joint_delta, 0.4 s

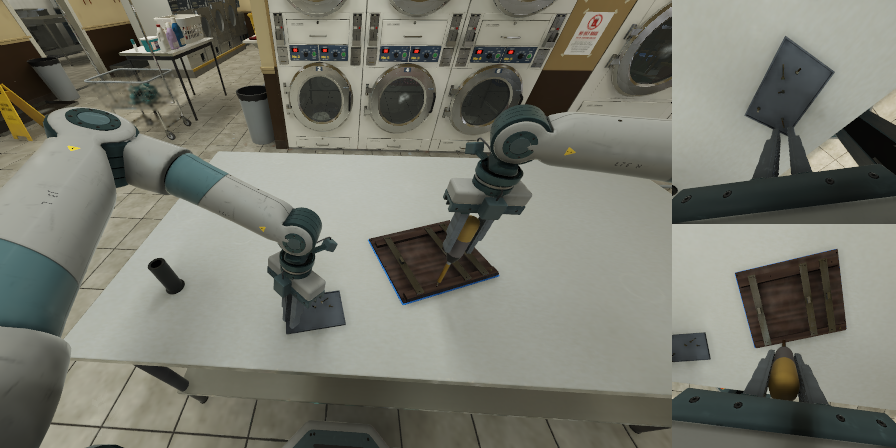R joints 104 51 -100 121 -82 86 69, 515 -252 191, 1 0 -100, -1 -100 0, 35. L joints 97 25 -117 126 -87 74 58, 396 125 39, -19 15 -97, -62 -78 0, 14. Torso joints 643. Base. Camera 138 3 612, 72 4 -70, 5 -100 0

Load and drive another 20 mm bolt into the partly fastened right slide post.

R494501498503493496502490 B500500500
